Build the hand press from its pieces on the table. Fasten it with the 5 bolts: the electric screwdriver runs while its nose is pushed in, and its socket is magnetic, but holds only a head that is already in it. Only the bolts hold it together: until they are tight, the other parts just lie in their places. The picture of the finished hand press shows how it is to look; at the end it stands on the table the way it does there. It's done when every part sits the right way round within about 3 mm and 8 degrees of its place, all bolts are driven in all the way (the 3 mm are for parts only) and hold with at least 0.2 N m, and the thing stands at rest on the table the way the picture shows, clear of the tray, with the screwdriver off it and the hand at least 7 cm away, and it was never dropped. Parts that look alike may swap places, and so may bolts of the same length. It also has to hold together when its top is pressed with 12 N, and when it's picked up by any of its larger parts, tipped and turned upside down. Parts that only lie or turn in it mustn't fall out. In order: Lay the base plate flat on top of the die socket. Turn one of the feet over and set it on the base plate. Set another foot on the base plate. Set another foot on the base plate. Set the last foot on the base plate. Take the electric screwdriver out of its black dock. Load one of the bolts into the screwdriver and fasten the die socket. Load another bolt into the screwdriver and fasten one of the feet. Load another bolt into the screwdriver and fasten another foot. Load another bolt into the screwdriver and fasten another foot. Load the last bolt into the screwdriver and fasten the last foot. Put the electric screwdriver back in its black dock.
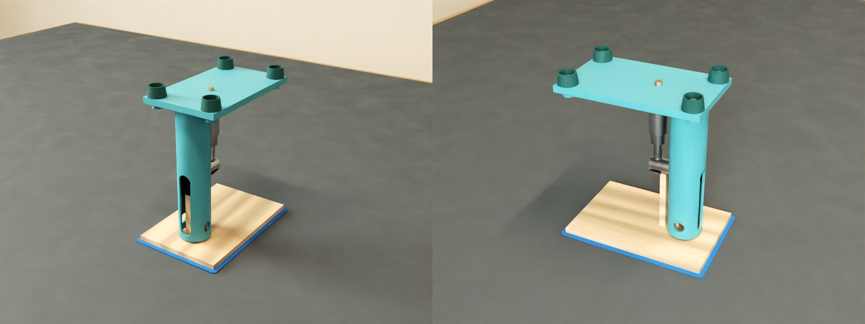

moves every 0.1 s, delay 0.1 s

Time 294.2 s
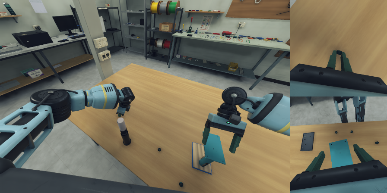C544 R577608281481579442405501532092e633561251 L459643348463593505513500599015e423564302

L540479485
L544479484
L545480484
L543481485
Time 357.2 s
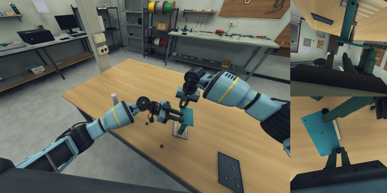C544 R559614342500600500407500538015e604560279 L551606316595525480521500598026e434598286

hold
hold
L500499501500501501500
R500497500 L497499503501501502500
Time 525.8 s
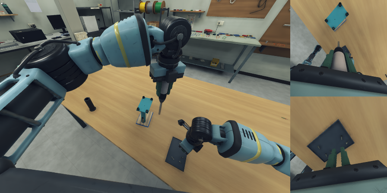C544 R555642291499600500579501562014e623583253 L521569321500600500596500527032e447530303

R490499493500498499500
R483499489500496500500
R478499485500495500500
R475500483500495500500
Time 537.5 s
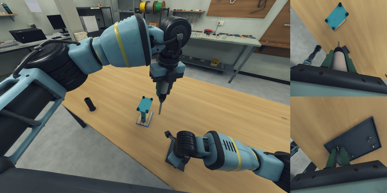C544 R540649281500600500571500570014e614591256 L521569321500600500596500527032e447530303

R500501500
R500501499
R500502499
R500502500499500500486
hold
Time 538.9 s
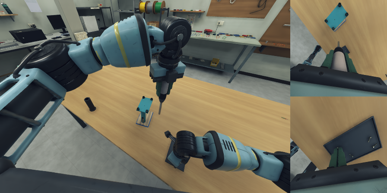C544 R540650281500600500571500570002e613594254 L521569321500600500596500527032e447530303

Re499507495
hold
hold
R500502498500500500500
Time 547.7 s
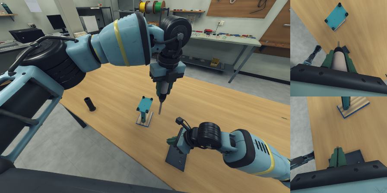C544 R532629300444578526552510585002e626589241 L521569321500600500596500527032e447528303

R489479526514492524500
R489479524514492523500
R490479523513493522500
R491480522512494521500
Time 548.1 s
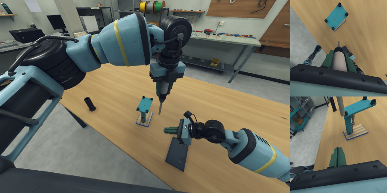C544 R527620310418549531539508592002e627590239 L521569321500600500596500527032e447528303

R491481520512494519500
R491483516510495516500
R492485513508496513500
R493489510506497510500
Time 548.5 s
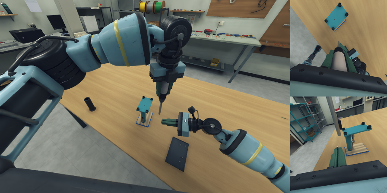C544 R524613318407523529531502595002e619599239 L521569321500600500596500527032e447528303

R493492507504498506500
R494496504502499503500
R496498502
hold
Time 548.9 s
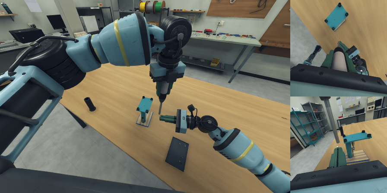C544 R522610320405516528529500596002e616602240 L521569321500600500596500527032e447528303

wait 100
L500499499
L501500498
L501501497
L501502497
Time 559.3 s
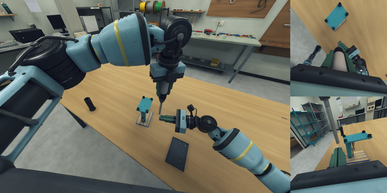C544 R521610320405516528529500596002e616602240 L521569321500600500596500527032e447528303

R500499500 L501503498
L501503498
L501502498
L500501499
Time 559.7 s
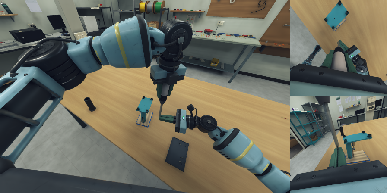C544 R521610320405516528529500596002e616602240 L521570320500600500596500527032e447529303

L500501500
L500501500500498500500
L500501500500490500500
L500501500500481500500
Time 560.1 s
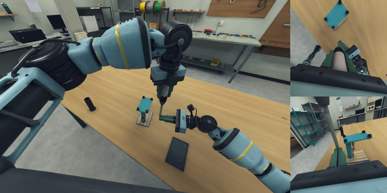C544 R521610320406516528529500596002e616602240 L521571319500600500595500530032e447529303

L500500500500473500500
L500500500500467500500
L500501500500465500500
L500501500500464500500
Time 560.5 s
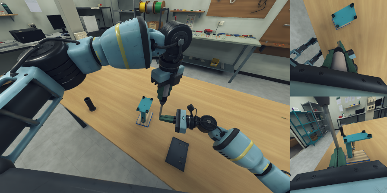C544 R521610320406516528529500596001e616602240 L522571319500600500574500567032e447528303

L500500500500463500500
L500500500500464500500
L500500500500465500500
L500501500500468500500
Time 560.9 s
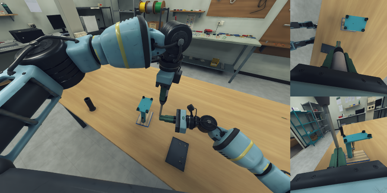C544 R521610320406516528529500596001e616602240 L522571320500600500529500596032e447527303

L500501500500488500500
L500500500500508500500
L500500500500514500500
L500500499500512500500
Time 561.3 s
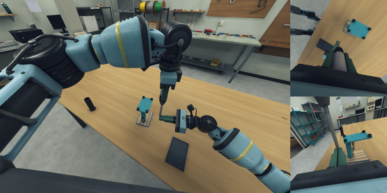C544 R521610320406516528529500596002e616602240 L522571320500600500519500598032e447527303

hold
L500501500500502500500
hold
hold
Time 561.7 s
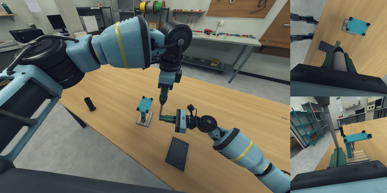C544 R521610320406516528529500596002e616602240 L522571320500600500527500596032e447527303

Le501518503
hold
hold
L499500500
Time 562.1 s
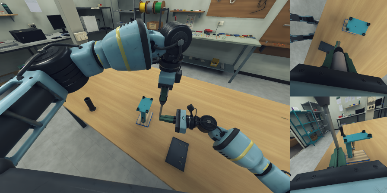C544 R521611320406517528529500596002e616602240 L522571320500600500527500596032e448532303

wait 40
L500500500
L500499500
hold
hold
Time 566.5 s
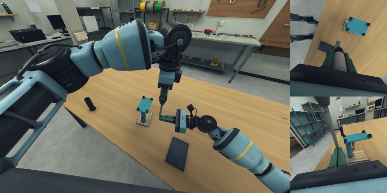C544 R521610320406516528529500596002e616602240 L522571320500600500527500596032e447532304

L500501499500506500500
L500501499500516500500
L500500500500525500500
L500500500500531500500
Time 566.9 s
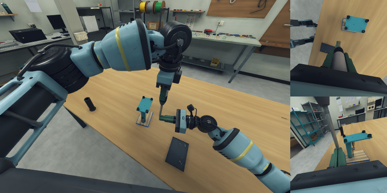C544 R521610320406516528529500596001e616602240 L522571320500600500547500588032e447532304

L500500500500534500500
L500500500500536500500
L500500500500536500500
L500501500500536500500
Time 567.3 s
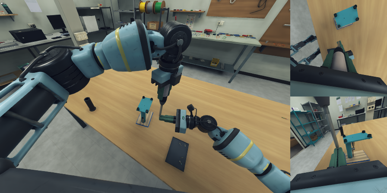C544 R521610320406516528529500596002e616602240 L521571320500600500585500553032e448533304

L500500500500536500500
L500500500500535500500
L500500500500521500500
L500500500500499500500
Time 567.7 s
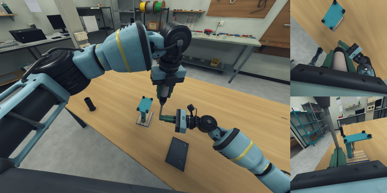C544 R521610320406516529529500596002e616602240 L521572320500600500600500510032e448534304

L500500500500487500500
L500501500500486500500
L500500500500491500500
hold
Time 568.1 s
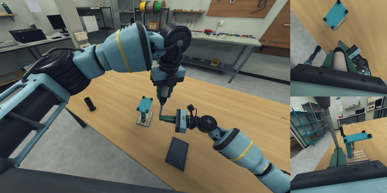C544 R521610320406516528529500596001e616602240 L521572320500600500596500526032e448534304

hold
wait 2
Le500504501
hold
hold
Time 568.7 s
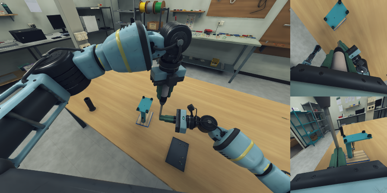C544 R521610320406516528529501596001e616602239 L521571319500600499596500527032e448534304

hold
hold
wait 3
L500500499
hold
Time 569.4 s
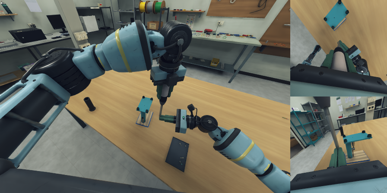C544 R521610320406516528529500596001e616602240 L521571319500600500596500527032e448534304

hold
L500500500
hold
hold
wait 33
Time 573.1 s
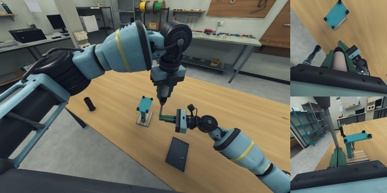C544 R521610320406516528529500596001e616602240 L521571319500600500596500527032e448534304

hold
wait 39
R500500500500500500514
R500500500500500500511
hold
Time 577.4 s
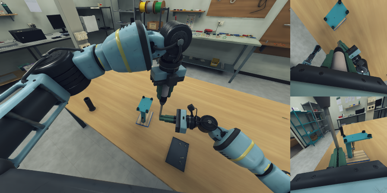C544 R521609320406516528529500596012e616602240 L521571319500600500596500527032e448534304

hold
hold
R503501498 L500498500
R508502497 L499497501500499500500e498492499
R513503496 L497498503500497500500
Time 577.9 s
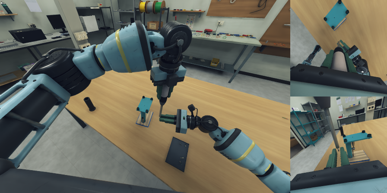C544 R523610319406516528529500596012e617602238 L521571319500600499596500527032e448533303

R516504495498501498500 L494499507500494500500e494492499
R519507493496503494500 L490499513500490500500
R519511491493505490500 L485498519500486500500
R517516490489508487500 L479501524500481500500
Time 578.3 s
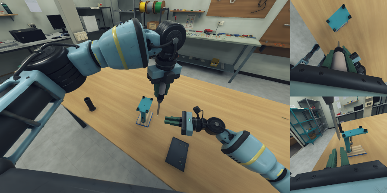C544 R531614316409526531533504594012e623597235 L517571325500600499591500541032e444532304

R515517491486509484496 L475500529500478500500
R514518491485510482500 L476500530500478500500
R514518490485510481500 L478500528501479500500
R515519489485511480500 L481500524501481500500
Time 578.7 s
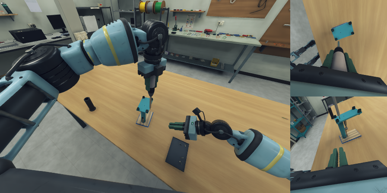C544 R537621312424555535548513587006e631584237 L507572337501600500573500568032e439532304

R516520489484512480500 L484500520500485500500
R517520489484512480500 L489500514500489500500
R517519488483512479500 L493499509500493501500
R517518487483512479500 L497498504
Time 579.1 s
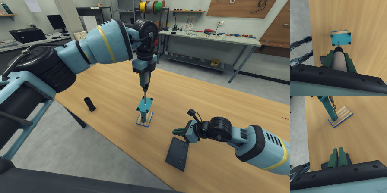C544 R544630307450582529567514573006e630582241 L502572344500600500560500580032e438532304

R517517486484512479500 L499499501500499500500
R517517486484512479500
R516516486484511480500e484500523 L500499500
R513514487486509483500
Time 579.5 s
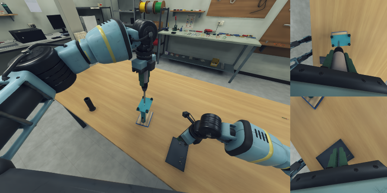C544 R551637301482597513582507557006e625583250 L501572345500600500559500581032e438532304

R511511489488508486500
R508508492491506490500
R504504495495503493500
hold
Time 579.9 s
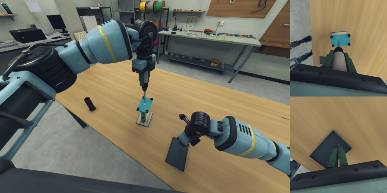C544 R555641297499600501587501549006e620584255 L502572345500600500559500581032e438532304

R500500499499500499500
hold
hold
hold
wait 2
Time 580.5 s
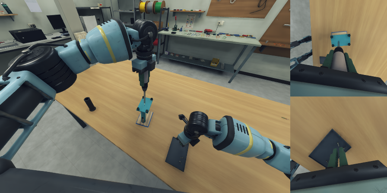C544 R555641297499600500587500549006e620584255 L502572345500600500559500581032e438532304

hold
hold
hold
hold
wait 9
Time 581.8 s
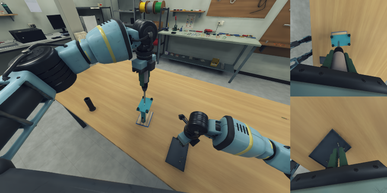C544 R555641297499600500587500549006e620584255 L502572345500600500559500581032e438532304

hold
hold
hold
hold
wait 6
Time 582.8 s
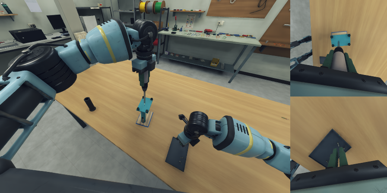C544 R555641297499600500587500549006e620584255 L502572345500600500559500581032e438532304

hold
hold
hold
hold
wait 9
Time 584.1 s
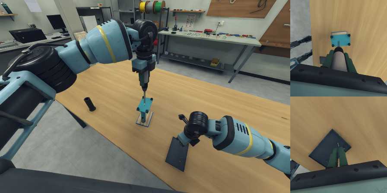C544 R555641297499600500587500549006e620584255 L502572345500600500559500581032e438532304

hold
hold
hold
hold
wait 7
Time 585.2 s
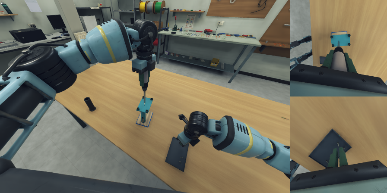C544 R555641297499600500587500549006e620584255 L502572345500600500559500581032e438532304

hold
hold
hold
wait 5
L500500500
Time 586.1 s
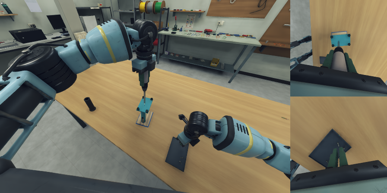C544 R555641297499600500587500549006e620584255 L502572345500600500559500581032e438532304

L500502500
L500504500
L499505500
L499504500
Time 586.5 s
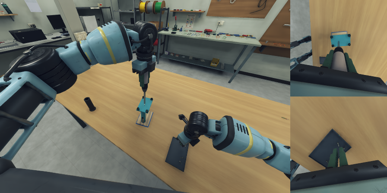C544 R555641297499600500587500549006e620584255 L501574345500600500559500581032e437533304

L500503500
L500502500
L500502500
L500502500
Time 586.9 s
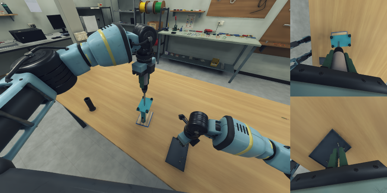C544 R555641297499600500587500549006e620584255 L501576345500600500559500581032e437534304

L500502499
L500502499
L500501500
L500502500
